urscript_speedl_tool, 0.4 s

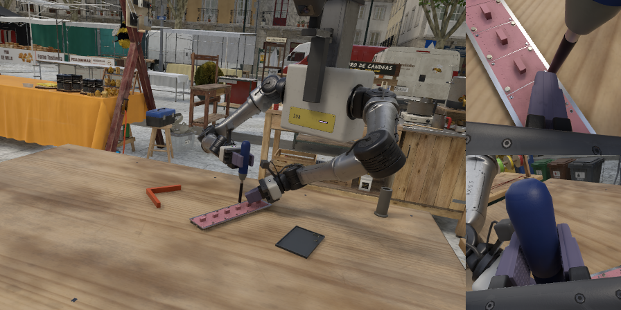R 70 324 1054, 49 -1 -87, -87 -1 -49, 31. L 98 456 1053, -87 49 -6, -7 0 100, 0. Base. Camera 501, 2 28 96, 100 -9 0

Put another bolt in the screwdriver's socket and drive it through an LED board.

speedl(in_tool([-0.005, -0.003, 0.002, 0.00, 0.00, 0.00]), a=5) # right
rq_move(255) # right
speedl(in_tool([-0.001, -0.001, 0.002, 0.00, 0.00, 0.00]), a=5) # left
rq_move(254) # left
set_base([0.000, 0.000, 0.000])
